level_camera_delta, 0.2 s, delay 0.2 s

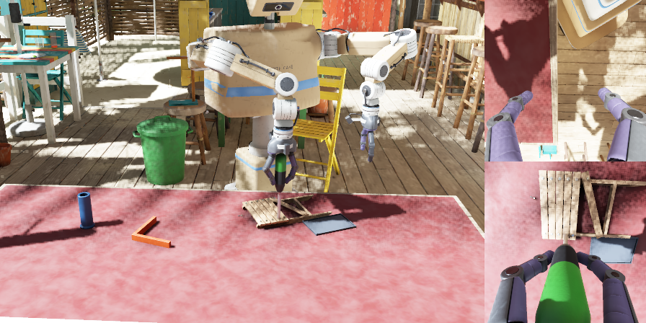R 123 666 1501, -2 100 1, 94 2 33, 28, tips 0 -23 145, 0 22 146. L 460 676 1782, 0 100 0, -1 0 100, 100, tips 0 58 146, 0 -58 147. Base. Camera 828, 0 37 93, 100 0 0

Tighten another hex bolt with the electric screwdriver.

R499507500500500500485t500527488i500461479 L500500500500500500501t500500500i500500500
